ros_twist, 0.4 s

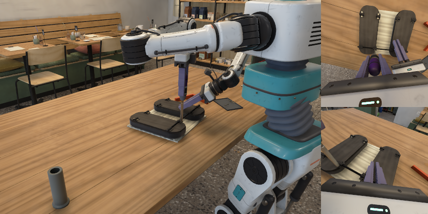R 424 155 60, 57 57 -59, 71 -70 0, 7. L 322 236 187, 1 1 -100, 62 -78 0, 32. Base. Camera -483 880 565, 76 -51 -40, -55 -83 0

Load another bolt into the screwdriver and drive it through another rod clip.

right_twist: {linear: {x: 0.000, y: 0.000, z: 0.000}, angular: {x: 0.00, y: 0.00, z: 0.00}}
right_gripper: {position: 0.009}
left_twist: {linear: {x: 0.000, y: 0.006, z: 0.000}, angular: {x: 0.00, y: 0.00, z: 0.00}}
left_gripper: {position: 0.000}
cmd_vel: {linear: {x: 0.000, y: 0.000}, angular: {z: 0.000}}
